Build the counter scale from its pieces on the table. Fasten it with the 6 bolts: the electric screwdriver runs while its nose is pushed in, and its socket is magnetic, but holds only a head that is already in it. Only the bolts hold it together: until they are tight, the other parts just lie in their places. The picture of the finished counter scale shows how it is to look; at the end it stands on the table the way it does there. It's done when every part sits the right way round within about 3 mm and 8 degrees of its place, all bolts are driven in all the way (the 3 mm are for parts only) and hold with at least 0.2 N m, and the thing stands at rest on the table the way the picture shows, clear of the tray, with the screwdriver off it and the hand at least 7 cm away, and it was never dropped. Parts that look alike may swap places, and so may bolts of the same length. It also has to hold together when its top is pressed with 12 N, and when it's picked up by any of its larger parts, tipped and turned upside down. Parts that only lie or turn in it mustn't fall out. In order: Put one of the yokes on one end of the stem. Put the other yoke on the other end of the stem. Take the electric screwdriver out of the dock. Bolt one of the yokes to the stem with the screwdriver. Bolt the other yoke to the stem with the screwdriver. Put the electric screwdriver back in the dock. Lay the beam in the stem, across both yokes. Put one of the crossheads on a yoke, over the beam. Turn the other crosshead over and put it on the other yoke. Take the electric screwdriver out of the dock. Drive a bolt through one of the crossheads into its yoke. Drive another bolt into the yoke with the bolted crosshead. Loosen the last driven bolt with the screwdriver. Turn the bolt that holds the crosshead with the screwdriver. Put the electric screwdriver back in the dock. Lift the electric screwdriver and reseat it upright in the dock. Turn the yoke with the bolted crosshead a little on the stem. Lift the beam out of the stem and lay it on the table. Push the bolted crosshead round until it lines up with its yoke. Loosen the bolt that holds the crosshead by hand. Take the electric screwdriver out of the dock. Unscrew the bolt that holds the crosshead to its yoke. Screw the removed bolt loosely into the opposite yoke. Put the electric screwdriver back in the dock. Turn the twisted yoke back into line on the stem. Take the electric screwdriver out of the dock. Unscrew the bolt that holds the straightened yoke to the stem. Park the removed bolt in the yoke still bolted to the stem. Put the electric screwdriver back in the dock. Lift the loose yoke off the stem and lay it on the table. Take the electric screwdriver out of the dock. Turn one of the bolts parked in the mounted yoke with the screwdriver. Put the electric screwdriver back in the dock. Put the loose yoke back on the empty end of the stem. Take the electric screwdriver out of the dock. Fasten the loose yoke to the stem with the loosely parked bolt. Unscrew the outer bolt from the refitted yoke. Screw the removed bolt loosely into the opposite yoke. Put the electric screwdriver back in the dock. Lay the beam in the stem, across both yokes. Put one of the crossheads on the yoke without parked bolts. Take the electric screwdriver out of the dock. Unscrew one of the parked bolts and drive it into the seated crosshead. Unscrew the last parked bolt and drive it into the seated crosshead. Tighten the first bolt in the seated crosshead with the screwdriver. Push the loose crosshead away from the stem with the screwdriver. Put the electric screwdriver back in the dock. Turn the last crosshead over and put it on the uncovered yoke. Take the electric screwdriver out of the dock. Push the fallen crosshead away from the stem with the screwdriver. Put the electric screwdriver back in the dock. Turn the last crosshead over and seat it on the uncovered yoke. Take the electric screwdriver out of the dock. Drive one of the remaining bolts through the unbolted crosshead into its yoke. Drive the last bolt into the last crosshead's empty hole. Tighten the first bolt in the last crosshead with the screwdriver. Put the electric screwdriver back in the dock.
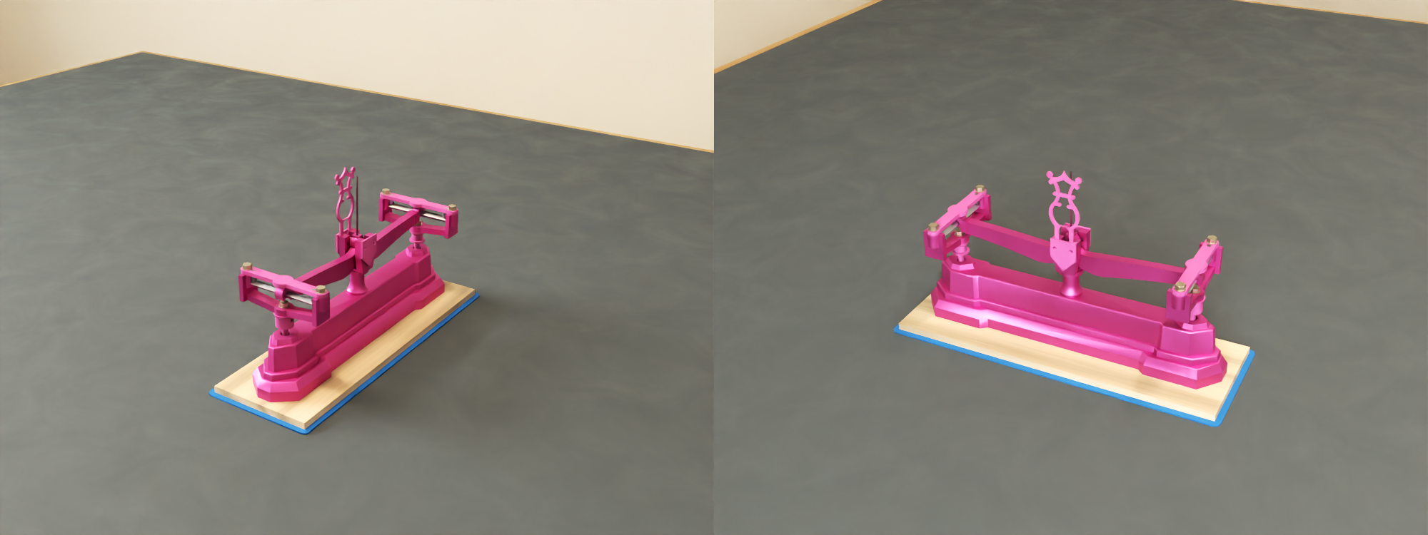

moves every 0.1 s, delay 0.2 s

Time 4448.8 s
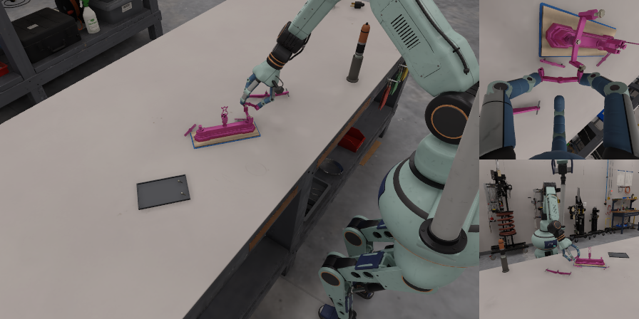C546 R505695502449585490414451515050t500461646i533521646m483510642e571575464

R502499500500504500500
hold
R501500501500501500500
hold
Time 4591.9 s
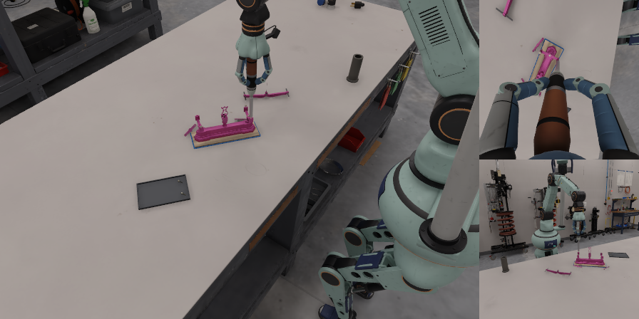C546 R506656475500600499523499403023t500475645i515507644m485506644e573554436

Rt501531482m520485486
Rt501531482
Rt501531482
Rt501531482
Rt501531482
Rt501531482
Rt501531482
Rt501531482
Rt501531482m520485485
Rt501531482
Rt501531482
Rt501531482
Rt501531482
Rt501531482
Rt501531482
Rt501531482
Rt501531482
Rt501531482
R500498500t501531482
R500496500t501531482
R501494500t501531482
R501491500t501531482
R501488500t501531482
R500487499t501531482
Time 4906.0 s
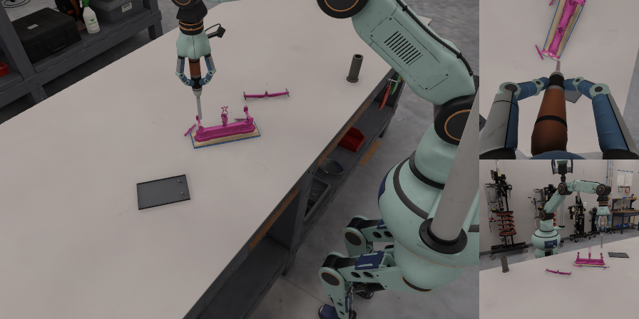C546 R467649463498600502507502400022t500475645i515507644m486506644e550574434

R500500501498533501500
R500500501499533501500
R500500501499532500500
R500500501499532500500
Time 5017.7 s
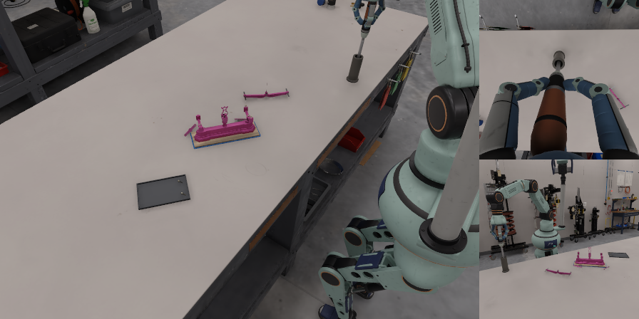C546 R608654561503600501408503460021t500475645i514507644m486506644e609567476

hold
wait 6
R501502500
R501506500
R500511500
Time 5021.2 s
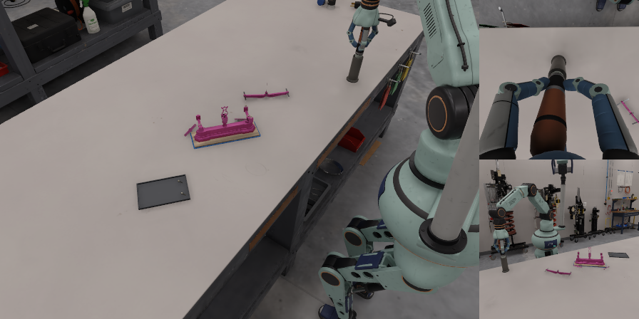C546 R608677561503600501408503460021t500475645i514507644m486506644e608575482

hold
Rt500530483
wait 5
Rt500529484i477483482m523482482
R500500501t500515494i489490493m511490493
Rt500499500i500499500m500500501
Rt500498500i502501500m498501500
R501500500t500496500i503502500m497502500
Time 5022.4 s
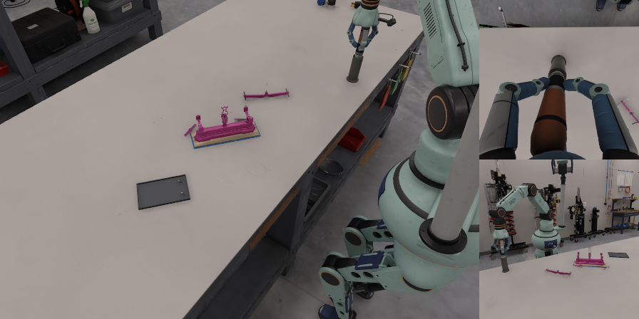C546 R608676561503600501408503460023t500475645i515507644m485507644e608575482

Rt500489500i514509501m486508500
Rt500486500i519511501m481511501
Rt500493501i513508502m487509502
Rt500500501
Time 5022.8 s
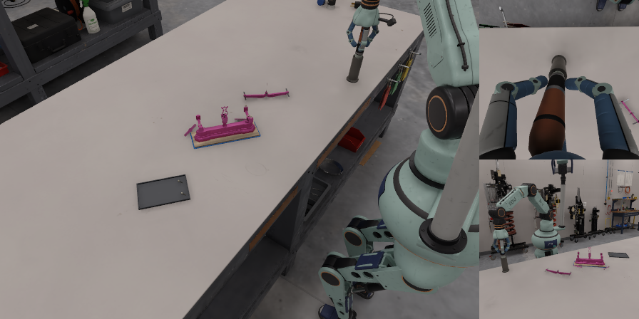C546 R608676561503600501408503460042t500465646i523513645m477512645e608575482

Rt500502501
hold
R500499500
R500497500
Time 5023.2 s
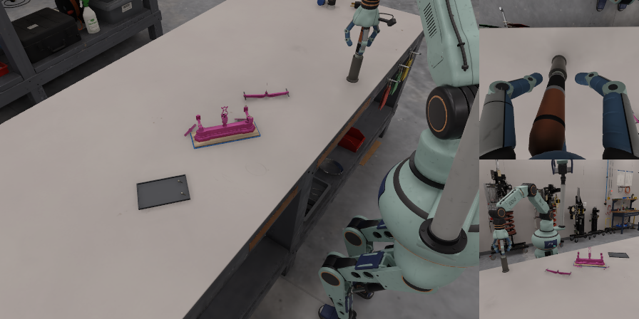C546 R608676561503600501408503460060t500462647i533518646m467519646e608575482

R500491500
R500485500
R500479500
R500472501
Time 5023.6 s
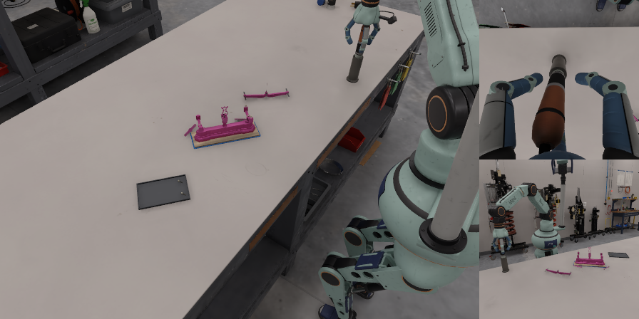C546 R608673561503600501408503460060t500462647i533518646m467519646e608573481

R500466500
R501461500
R501463500
R500467500
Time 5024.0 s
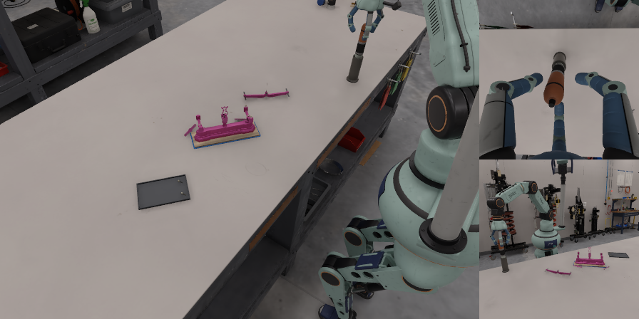C546 R608658561503600501408503460060t500462647i533518646m467519646e609569477

R499475500
R499482500
R500490500
hold
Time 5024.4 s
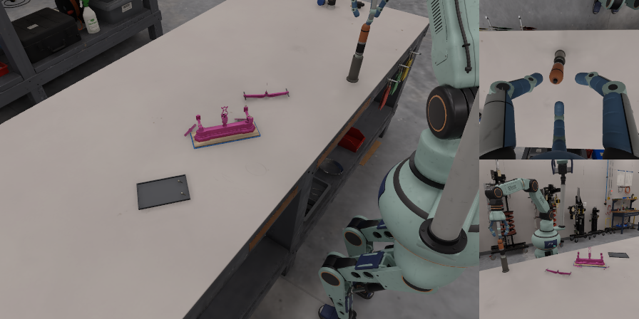C546 R608646561503600501408503460060t500462647i533518646m467519646e609566475

hold
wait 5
Rt500497500i503502500m497502500
R496498498501500500500t500491500i508505500m492504500
R490496496502501500500t500497500i503502500m497501500
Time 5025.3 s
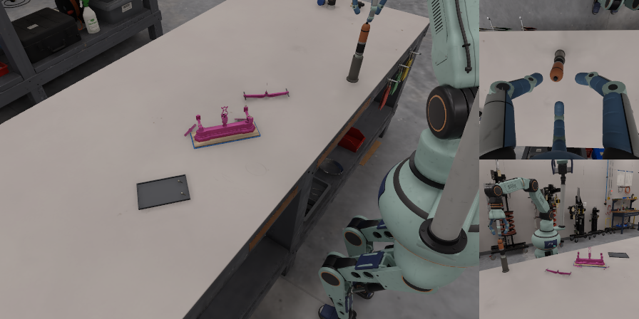C546 R608645561503600501408503460060t500462647i533518646m467519646e609566475

R480496492502501500500t500488500i511507500m489506500
R470497490502499501500t500497500i503502500m497502500
R462502486501498501500t500487500i511507500m489507500
R457506483501497500500
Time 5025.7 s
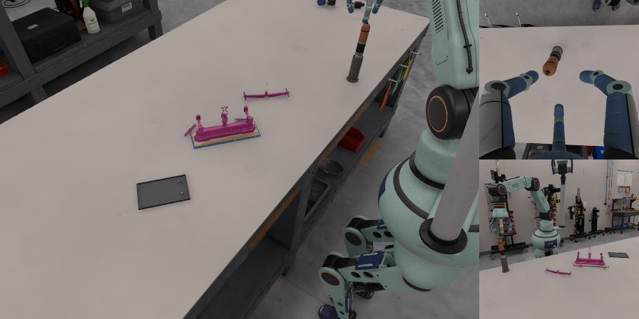C546 R600644558502600504408504460081t500451647i542524647m458524647e606562471

R454512482500496500500
R454516483499495501500
R454519484498494501500
R454521485498494501500
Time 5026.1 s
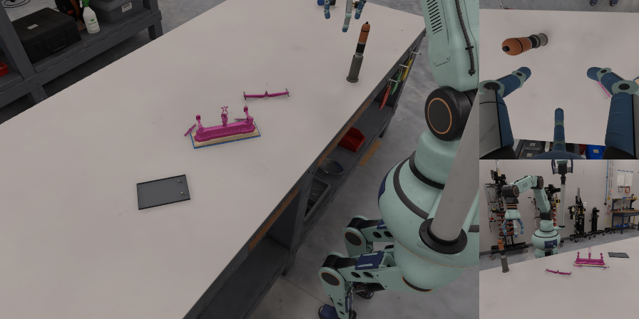C546 R580649550502600505411504455099t500442647i550529647m451529647e598561466

R454522485498494501500
R456522484498494501500
R458523484498495500500
R459525484499495500500
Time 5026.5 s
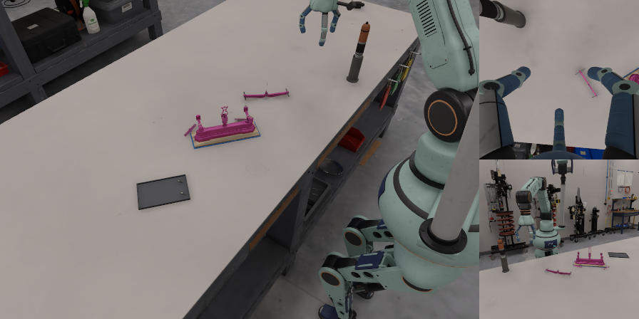C546 R560658543501600502415502447100t500442647i550529647m450529647e589564466

R458527485499495501500
R459527485499495501500
R460530485499496501500
R462532486
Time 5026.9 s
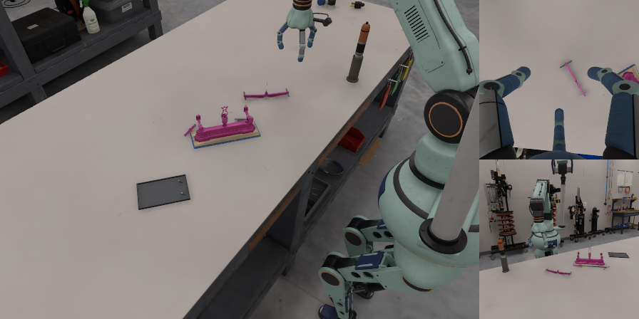C546 R544668537501600500419501441100t500442647i550529647m450529647e582569467

R466531488500499501500
R472529491
R481522494501500501500
R490515497
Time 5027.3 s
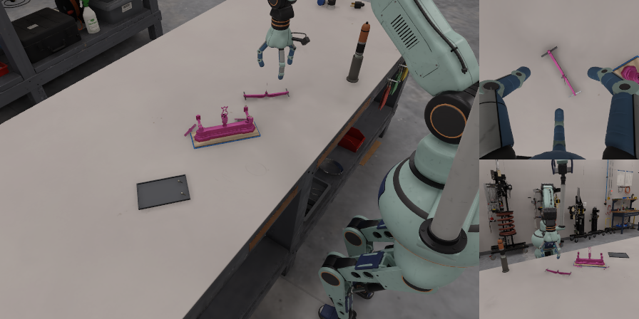C546 R528682531501600499421500439100t500442647i550529647m450529647e573577468

R496508498
hold
hold
hold
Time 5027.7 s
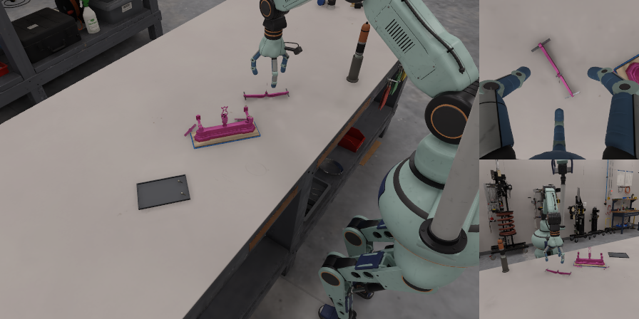C546 R524688529500600500421500439100t500442647i550529647m450529647e569582469

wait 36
Rt500511500i492495500m508495500
R501502501t500514500i490494500m510494500
R503503502i490494500m510494500
R506504502t500508500i490494500m510494500
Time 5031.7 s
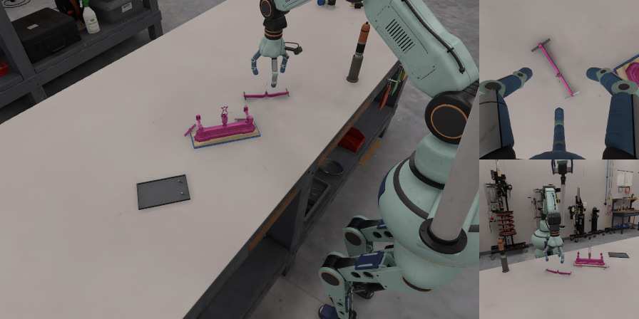C546 R524688530500600500421500439084t500451647i544526647m456525647e569582469

R507505502t500511500i490494500m510494500
R507505503t500512500i490494500m510494500
R507504503t500513500i489494500m511494500
R507504503t500513500i489494500m511494500
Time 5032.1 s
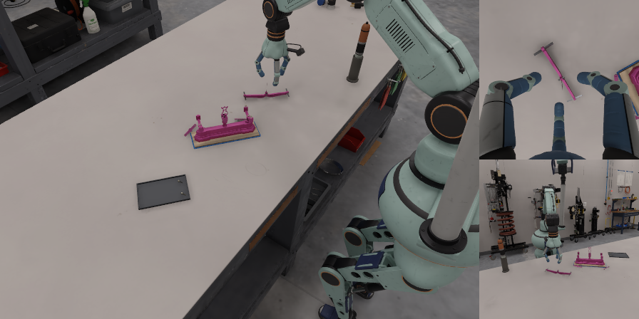C546 R527690531500600500421500439058t500464647i532519647m468519647e570582470

R507505504t500506500i490494500m510494500
R507507504t500506500i495497500m505497500
R506509503t500503499i498499499m502499499
R504514501t500508497i493496497m507496497
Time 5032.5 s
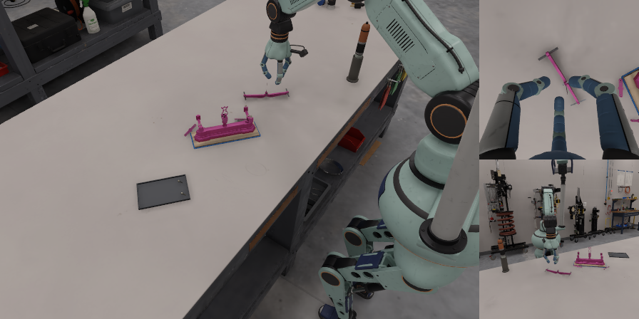C546 R530692532500600500421500439034t500475647i522513647m479513647e571583471

R502518501t500501500i498499500m501499500
R500521501m500500501
R499522501
R499519500t500499500
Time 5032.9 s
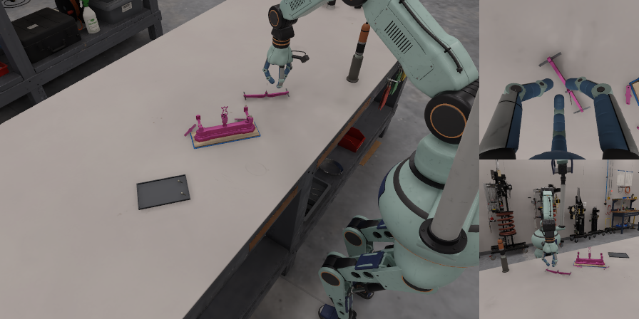C546 R531700533500600500421500439026t500479646i518511646m482511646e570587474

R500517499
R500514500
R500511499
R499509500
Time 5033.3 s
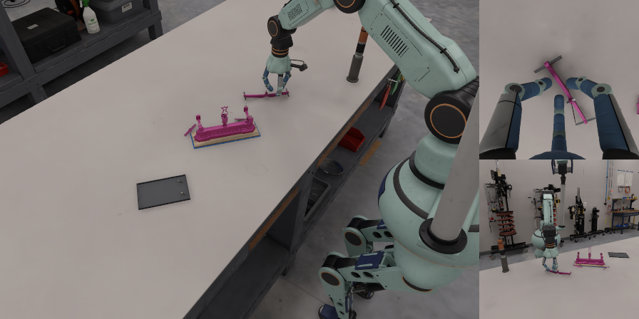C546 R531707533500600500421500439027t500478647i519511647m481511647e569591475

R499507500
R500505500
hold
hold
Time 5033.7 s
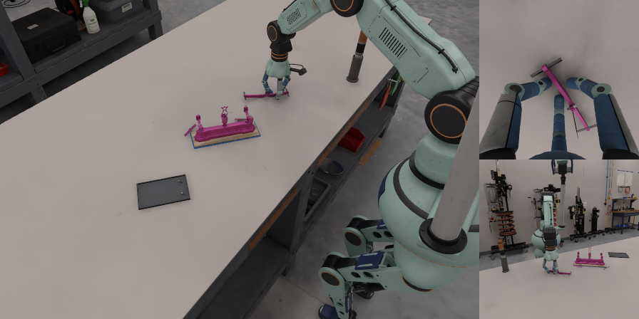C546 R531710533500600500421500439027t500478646i519511646m481511646e569593476

hold
Ri501500500
hold
Rm499500500
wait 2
Rt500502501i498499501m502499501
Rt500507497i492495496m508495496
Rt500516492i481489489m519488489
R500503500t500520490i477486485m523486485
Rt500511495i486492492m514493492
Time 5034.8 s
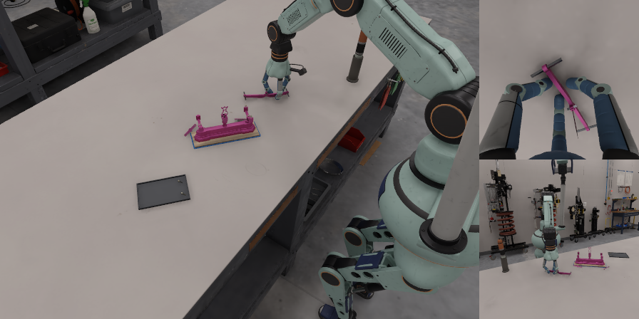C546 R531710533500600500421500439016t500483645i514508644m486508644e569594476

Rt500502500i493495497m503503501
Rt500499501i494496498m500505503
Rt500505498i487491492m507501498
Rt500508495i484489489m511499494
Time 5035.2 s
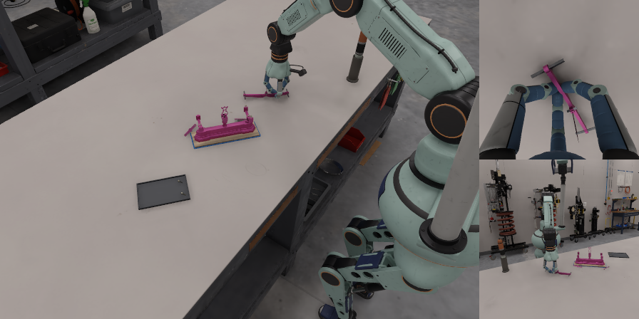C546 R531711533500600500421500439004t500490643i511506643m493501641e569594476

Rt500513492i479487484m517496489
Rt500514491i477485481m519496487
R500501500t500518489i473483476m523493483
Rt500518488i472482475m524493482
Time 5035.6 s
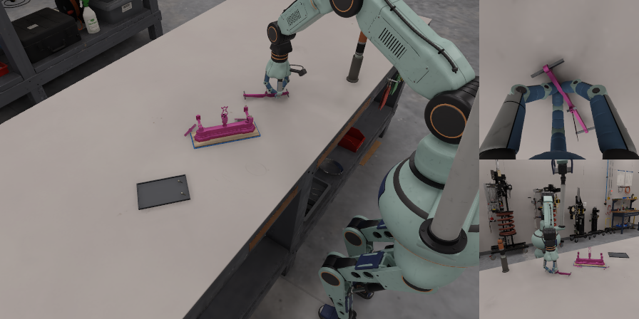C546 R531711533500600500421500439002t500491642i510506643m493501641e569594476

R500501500t500519488i470481474m526493482
Rm525488479
Ri470482474
hold
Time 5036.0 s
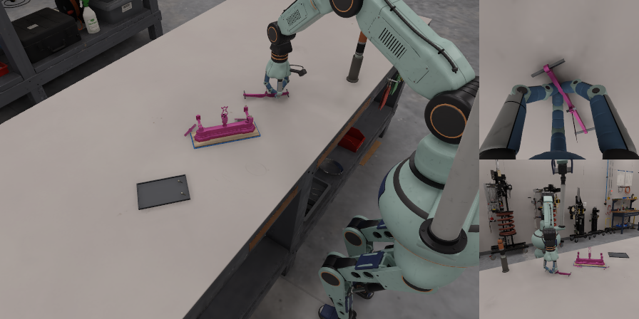C546 R531711533500600500421500439001t500492642i510506643m494501641e569594476

R500501500
hold
R500499500
R500496500
